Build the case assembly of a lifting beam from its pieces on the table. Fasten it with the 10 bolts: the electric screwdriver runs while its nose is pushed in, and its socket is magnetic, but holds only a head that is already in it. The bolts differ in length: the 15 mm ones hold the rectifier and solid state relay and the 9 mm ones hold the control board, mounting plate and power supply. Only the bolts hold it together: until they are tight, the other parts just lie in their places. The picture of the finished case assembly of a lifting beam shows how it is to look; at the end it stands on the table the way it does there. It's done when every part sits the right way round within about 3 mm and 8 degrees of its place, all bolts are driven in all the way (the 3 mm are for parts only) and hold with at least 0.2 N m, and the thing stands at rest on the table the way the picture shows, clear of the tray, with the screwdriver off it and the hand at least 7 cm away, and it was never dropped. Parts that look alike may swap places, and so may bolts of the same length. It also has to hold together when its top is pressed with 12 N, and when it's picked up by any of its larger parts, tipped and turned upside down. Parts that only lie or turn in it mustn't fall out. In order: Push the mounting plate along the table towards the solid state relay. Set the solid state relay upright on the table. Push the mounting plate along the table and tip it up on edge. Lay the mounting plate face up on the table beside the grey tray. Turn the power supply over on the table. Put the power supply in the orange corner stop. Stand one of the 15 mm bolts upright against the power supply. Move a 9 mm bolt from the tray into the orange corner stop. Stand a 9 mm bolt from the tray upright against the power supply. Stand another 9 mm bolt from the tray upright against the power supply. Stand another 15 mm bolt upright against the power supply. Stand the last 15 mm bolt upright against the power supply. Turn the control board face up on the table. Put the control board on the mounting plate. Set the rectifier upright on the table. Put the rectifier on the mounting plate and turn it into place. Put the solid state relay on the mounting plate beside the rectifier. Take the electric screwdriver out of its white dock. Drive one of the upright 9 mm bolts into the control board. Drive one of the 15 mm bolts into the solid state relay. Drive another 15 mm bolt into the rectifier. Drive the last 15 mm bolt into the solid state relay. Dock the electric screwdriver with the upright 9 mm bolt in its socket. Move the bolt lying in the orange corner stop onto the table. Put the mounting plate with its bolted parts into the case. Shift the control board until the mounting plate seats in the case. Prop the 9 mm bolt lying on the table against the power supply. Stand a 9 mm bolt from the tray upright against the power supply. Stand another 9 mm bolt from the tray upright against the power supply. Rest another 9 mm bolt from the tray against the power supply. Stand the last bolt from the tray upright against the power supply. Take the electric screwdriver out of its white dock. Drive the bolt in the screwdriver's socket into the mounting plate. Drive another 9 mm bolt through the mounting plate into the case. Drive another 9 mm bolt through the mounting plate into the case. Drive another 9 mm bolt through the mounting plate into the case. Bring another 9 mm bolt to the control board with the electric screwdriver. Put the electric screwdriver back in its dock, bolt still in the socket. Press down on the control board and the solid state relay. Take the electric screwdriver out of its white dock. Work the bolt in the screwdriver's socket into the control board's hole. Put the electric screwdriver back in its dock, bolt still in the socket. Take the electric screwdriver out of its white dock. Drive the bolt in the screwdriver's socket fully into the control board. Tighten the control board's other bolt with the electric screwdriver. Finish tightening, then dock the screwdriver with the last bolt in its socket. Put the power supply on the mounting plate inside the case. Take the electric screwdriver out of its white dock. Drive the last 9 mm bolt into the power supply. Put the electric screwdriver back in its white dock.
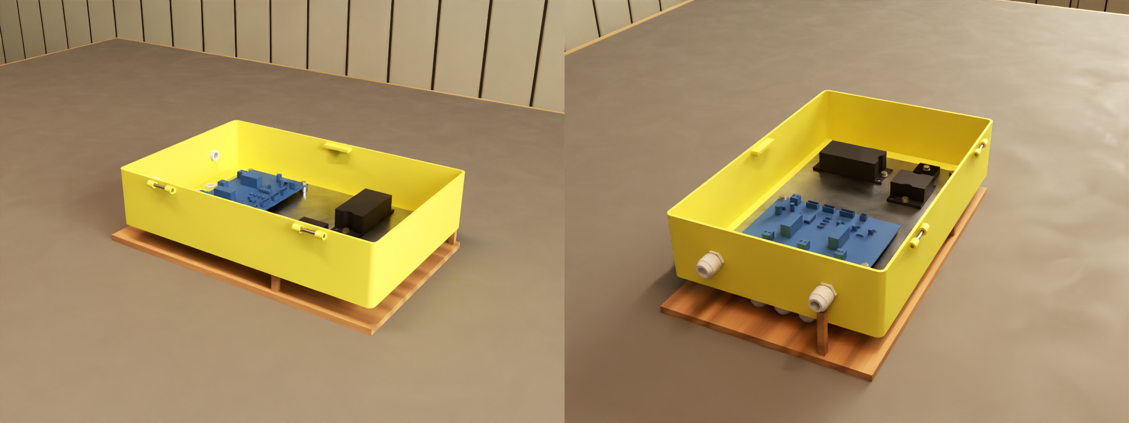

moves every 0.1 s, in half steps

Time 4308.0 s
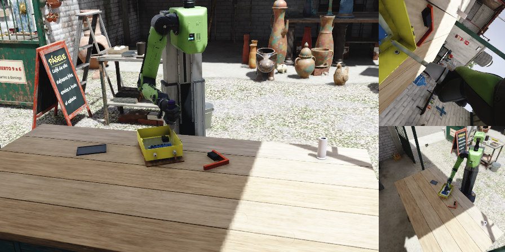C521 R470650664470505405595507470000t537565602i520534573m506533572r491530566e436641785

R501464502
R501452502t497507496
R499444503
R499454503502500499500
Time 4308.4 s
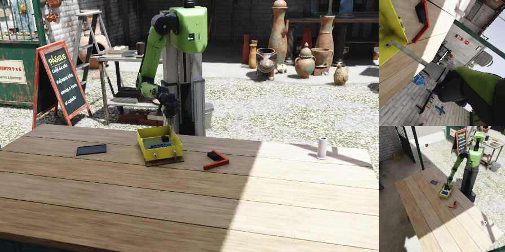C521 R470641664470505405595507470000t537565602i520534573m506533572r491530566e433640784

R501476502
hold
hold
hold
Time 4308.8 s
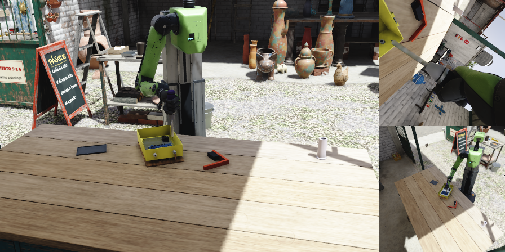C521 R471639664469505405595507470000t537565602i520534573m506533572r491530566e433640783

hold
R500498504
R500490504
R500478504i502510481e497478504
